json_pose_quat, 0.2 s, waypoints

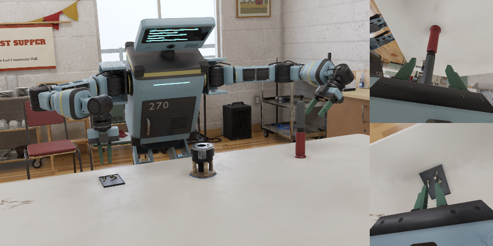R 445 -348 839, -2 1 -100, 8 100 1, 19. L 508 515 943, 4 -70 -71, 100 5 0, 75. Base. Camera 1865 -479 1247, -94 29 -20, 31 95 -5
{"right": {"position": [0.445, -0.348, 0.839], "rotation": [0.012, -0.039, -0.999, -0.007], "gripper": 0.019}, "left": {"position": [0.508, 0.515, 0.943], "rotation": [0.278, 0.636, 0.671, -0.262], "gripper": 0.075}, "base": [0.000, 0.000, 0.000]}

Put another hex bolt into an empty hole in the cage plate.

{"right": {"position": [0.442, -0.359, 0.817], "rotation": [0.002, -0.031, -1.000, 0.001]}, "left": {"position": [0.509, 0.515, 0.943]}}
